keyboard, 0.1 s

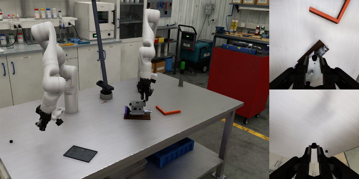R -465 691 1196, -35 89 29, -36 16 -92, 15. L 92 666 1584, 0 100 0, 71 0 -71, 30. Camera 804, 1 36 93, 100 -4 0

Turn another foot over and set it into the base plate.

R> d19 r7 w10 i2 q1 l3 x15 L> d1 r8 k1 q2 j2
